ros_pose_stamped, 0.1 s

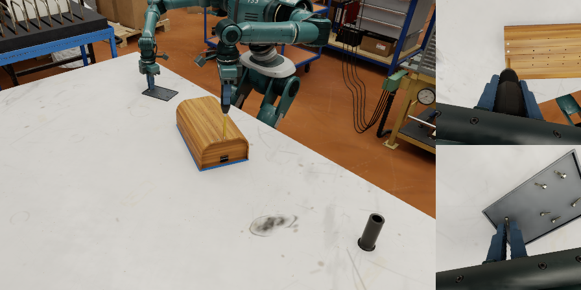R 425 -281 785, 0 0 -100, 1 100 0, 8. L 538 350 1033, 0 0 -100, -60 -80 0, 31. Base. Camera 1225 1058 1586, -54 -59 -60, -74 67 1
right_pose: {position: {x: 0.4250, y: -0.2812, z: 0.7845}, orientation: {x: 0.006, y: 1.000, z: 0.001, w: 0.000}}
right_gripper: {position: 0.0077}
left_pose: {position: {x: 0.5377, y: 0.3505, z: 1.0328}, orientation: {x: 0.949, y: -0.315, z: 0.000, w: 0.000}}
left_gripper: {position: 0.0309}
base: {forward: 0.0000, left: 0.0000, turn_left: 0.000}

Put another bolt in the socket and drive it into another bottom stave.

right_pose: {position: {x: 0.4249, y: -0.2813, z: 0.7845}, orientation: {x: 0.006, y: 1.000, z: 0.001, w: 0.000}}
right_gripper: {position: 0.0088}
left_pose: {position: {x: 0.5370, y: 0.3497, z: 1.0308}, orientation: {x: 0.949, y: -0.315, z: 0.001, w: 0.000}}
left_gripper: {position: 0.0000}
base: {forward: 0.0000, left: 0.0002, turn_left: 0.000}
